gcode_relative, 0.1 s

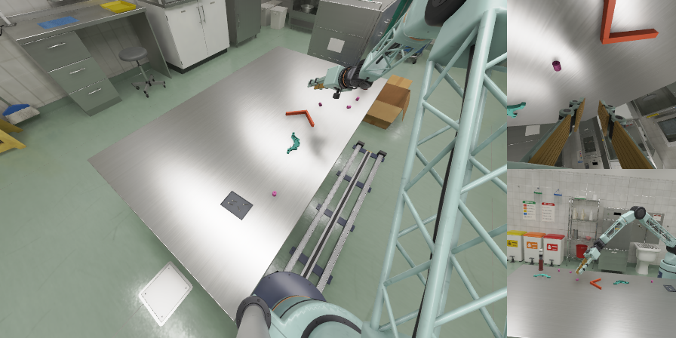R 1017 570 122, 43 70 -57, -65 68 35, 36. Base. Head 38 56. Camera 36 254 666, 44 35 -83, 62 -79 0

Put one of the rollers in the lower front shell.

G91 G1 X17.6 Y0.7 Z-7.2 A-1.4 B-3.4 C-0.6 S36.0
